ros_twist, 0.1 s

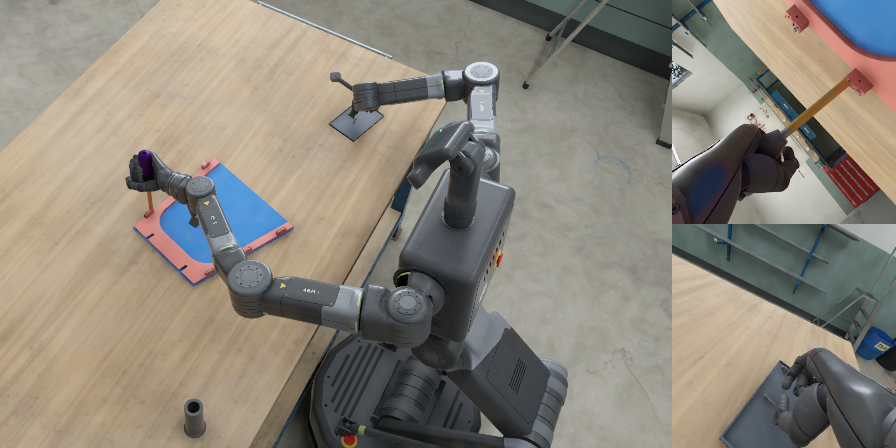R 465 -508 32, 24 -4 -97, -5 -100 3, 0, tips 17 36 107, 19 58 108, 6 43 74, -10 40 66, -21 39 60. L 822 124 157, 83 55 -9, -53 83 16, 0, tips 35 -62 104, 20 -35 71, 5 -34 71, -9 -30 67, -21 -28 65. Base. Camera 2 1030 1631, 17 -57 -80, -89 -43 12

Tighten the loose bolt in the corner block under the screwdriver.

right_twist: {linear: {x: 0.000, y: 0.000, z: 0.000}, angular: {x: 0.00, y: 0.00, z: 0.00}}
right_gripper: {position: 0.000}
right_thumb: {thumb_x: 0.000, thumb_y: 0.000, thumb_z: 0.000}
right_index: {index_x: 0.000, index_y: 0.000, index_z: 0.000}
right_middle: {middle_x: 0.000, middle_y: 0.000, middle_z: 0.000}
right_ring: {ring_x: 0.000, ring_y: 0.000, ring_z: 0.000}
right_little: {little_x: 0.000, little_y: 0.000, little_z: 0.000}
left_twist: {linear: {x: 0.000, y: 0.000, z: 0.000}, angular: {x: 0.00, y: 0.00, z: 0.00}}
left_gripper: {position: 0.000}
left_thumb: {thumb_x: 0.000, thumb_y: 0.000, thumb_z: 0.000}
left_index: {index_x: 0.000, index_y: 0.000, index_z: 0.000}
left_middle: {middle_x: 0.000, middle_y: 0.000, middle_z: 0.000}
left_ring: {ring_x: 0.006, ring_y: 0.009, ring_z: -0.013}
left_little: {little_x: 0.000, little_y: 0.000, little_z: 0.000}
cmd_vel: {linear: {x: 0.000, y: 0.000}, angular: {z: 0.00}}
